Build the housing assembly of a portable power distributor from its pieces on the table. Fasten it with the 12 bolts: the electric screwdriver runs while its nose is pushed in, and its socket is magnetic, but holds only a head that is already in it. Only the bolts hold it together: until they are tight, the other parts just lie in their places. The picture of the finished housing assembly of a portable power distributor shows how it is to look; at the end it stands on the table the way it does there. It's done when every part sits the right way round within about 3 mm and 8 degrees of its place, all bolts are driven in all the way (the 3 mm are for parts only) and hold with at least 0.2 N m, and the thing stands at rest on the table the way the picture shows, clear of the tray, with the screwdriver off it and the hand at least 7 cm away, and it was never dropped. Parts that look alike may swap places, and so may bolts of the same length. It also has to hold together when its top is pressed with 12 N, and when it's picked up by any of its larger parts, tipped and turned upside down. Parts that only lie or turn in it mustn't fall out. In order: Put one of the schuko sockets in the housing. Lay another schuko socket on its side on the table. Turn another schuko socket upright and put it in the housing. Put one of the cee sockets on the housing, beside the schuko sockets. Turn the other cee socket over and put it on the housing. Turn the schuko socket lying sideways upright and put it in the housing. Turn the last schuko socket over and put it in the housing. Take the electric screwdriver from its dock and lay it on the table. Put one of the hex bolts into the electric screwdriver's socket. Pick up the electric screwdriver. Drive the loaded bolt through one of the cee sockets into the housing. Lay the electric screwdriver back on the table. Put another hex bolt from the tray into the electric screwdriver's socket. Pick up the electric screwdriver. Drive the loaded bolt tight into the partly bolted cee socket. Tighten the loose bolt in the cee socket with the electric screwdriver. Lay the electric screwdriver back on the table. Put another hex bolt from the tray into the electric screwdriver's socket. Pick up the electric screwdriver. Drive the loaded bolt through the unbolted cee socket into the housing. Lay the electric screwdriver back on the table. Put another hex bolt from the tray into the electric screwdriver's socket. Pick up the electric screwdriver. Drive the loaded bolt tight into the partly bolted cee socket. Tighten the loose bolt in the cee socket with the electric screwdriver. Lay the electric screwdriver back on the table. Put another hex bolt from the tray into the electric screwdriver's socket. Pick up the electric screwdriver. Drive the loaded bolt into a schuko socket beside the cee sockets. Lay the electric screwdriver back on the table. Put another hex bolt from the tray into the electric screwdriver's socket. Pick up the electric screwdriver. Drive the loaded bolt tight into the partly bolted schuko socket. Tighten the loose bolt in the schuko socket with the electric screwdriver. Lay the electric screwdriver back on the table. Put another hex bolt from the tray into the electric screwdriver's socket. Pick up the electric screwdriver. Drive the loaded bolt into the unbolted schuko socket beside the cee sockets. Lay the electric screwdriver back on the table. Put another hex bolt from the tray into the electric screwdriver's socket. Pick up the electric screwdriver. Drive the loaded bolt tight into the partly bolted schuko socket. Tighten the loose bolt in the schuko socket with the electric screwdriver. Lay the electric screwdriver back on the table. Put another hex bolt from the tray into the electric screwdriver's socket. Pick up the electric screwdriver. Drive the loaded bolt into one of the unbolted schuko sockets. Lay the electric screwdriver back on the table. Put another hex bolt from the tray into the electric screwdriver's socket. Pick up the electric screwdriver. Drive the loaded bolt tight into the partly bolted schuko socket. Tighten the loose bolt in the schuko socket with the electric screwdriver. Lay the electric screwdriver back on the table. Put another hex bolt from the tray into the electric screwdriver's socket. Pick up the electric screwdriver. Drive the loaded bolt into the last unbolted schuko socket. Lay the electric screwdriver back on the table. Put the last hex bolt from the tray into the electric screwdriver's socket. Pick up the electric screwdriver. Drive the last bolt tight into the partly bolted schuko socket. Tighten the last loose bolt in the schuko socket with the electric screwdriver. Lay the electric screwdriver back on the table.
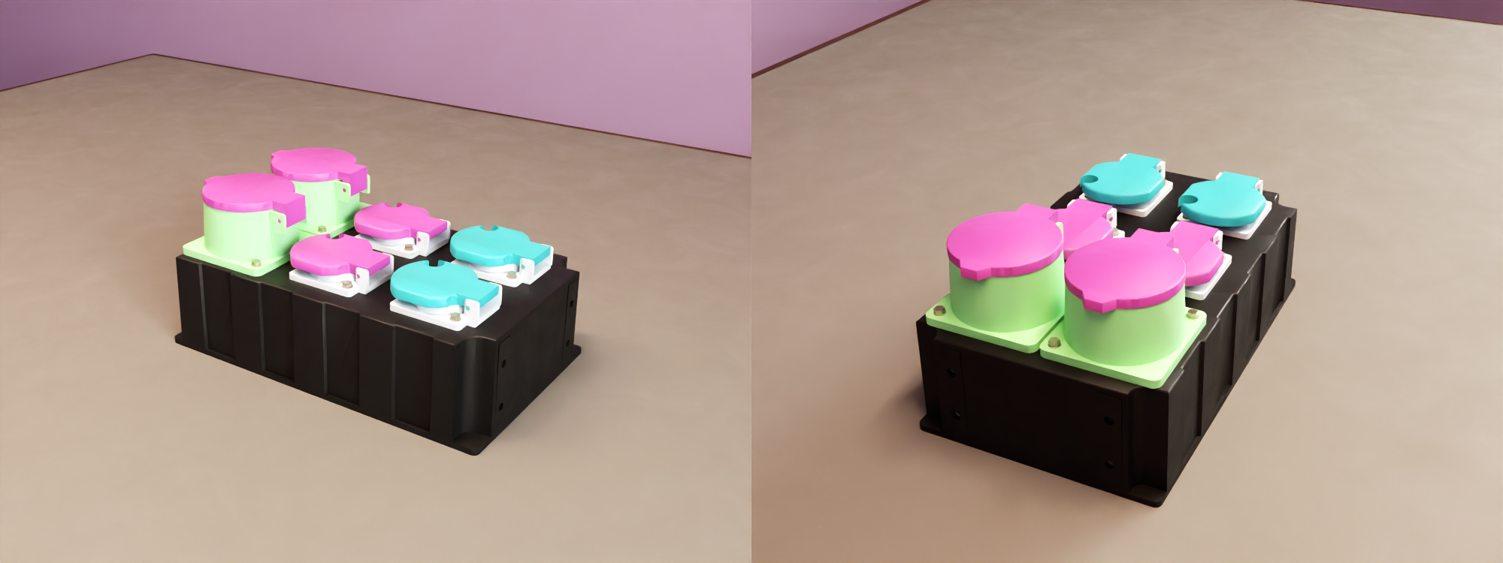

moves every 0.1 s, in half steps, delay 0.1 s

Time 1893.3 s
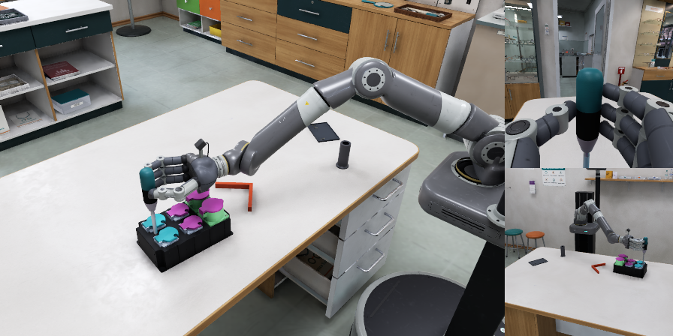C535 R436668467414500450450500586030t500473675i530525678m500525678r470526678e577613517

R502502501
R497502503
hold
R501498496
